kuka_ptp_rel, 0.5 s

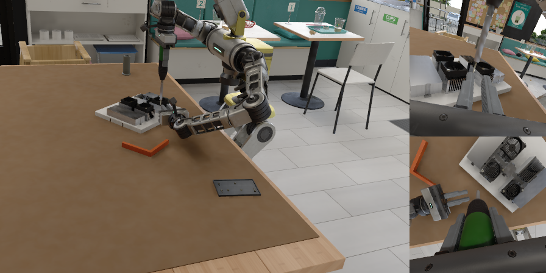R joints 115 -1 -85 76 -67 100 -100, 387 80 287, 1 0 -100, 0 -100 0, 37. L joints 62 66 -95 102 1 53 -121, 379 125 108, 1 -100 -2, -100 -1 4, 13. Torso joints 320. Base. Camera 946 1704 818, -39 -81 -44, -92 38 11

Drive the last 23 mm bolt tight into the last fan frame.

R: PTP_REL {A1 -1.85, A2 13.19, A3 -1.54, A4 3.73, A5 -2.33, A6 1.81, A7 -9.77}
R: GRIP(0.1)
L: PTP_REL {A1 10.35, A2 15.02, A3 -7.15, A4 2.88, A5 -16.77, A6 4.74, A7 40.96}
SET_torso({t1 1.7})
